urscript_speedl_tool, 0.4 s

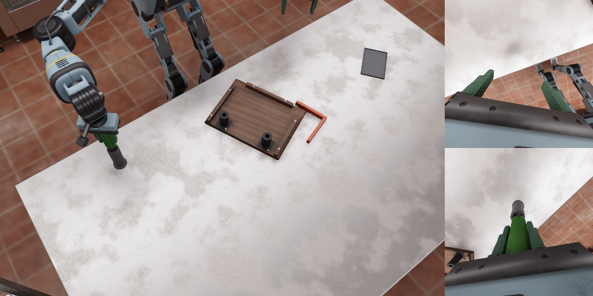R -353 1034 602, 1 100 3, -100 1 5, 33. L 298 1016 1167, 0 100 0, -100 0 -1, 100. Base. Camera 1961, 1 88 48, 100 -1 0

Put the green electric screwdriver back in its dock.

speedl(in_tool([0.002, -0.003, 0.017, 0.00, 0.00, 0.00]), a=5) # right
rq_move(255) # right
speedl(in_tool([0.000, 0.000, 0.000, 0.00, 0.00, 0.00]), a=5) # left
rq_move(22) # left
set_base([0.000, 0.000, 0.000])
